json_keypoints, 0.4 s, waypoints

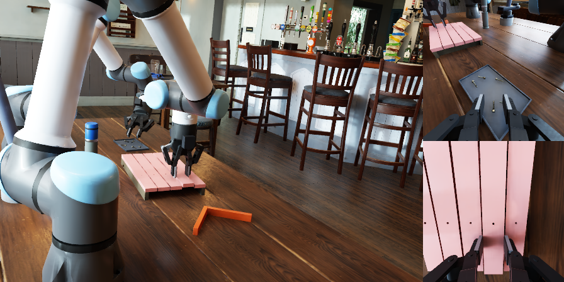R 437 -80 820, 0 -2 -100, 99 -12 0, 34. L 475 418 803, -53 -64 -56, -77 64 0, 32. Camera -118 -1096 1239, 52 81 -27, 85 -52 10
{"right": {"points": [437.5, -78.6, 940.4, 410.6, -77.2, 820.4, 464.2, -83.8, 820.4]}, "left": {"points": [538.7, 494.8, 870.2, 455.4, 434.9, 802.7, 495.6, 401.6, 802.8]}}

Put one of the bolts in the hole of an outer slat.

{"right": {"points": [437.6, -78.5, 940.4, 415.5, -77.7, 820.4, 459.6, -83.3, 820.5]}, "left": {"points": [543.8, 498.0, 869.7, 459.4, 439.6, 802.2, 499.0, 405.6, 802.3]}}
